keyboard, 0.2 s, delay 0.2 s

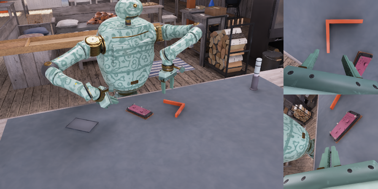R -174 647 1160, 52 61 60, 37 47 -80, 6. L 121 639 1264, 0 100 1, -65 0 -76, 68. Base. Camera 1503, -2 47 88, 100 5 0

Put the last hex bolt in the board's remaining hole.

R> d25 f10 w6 k1 q5 l12 x3
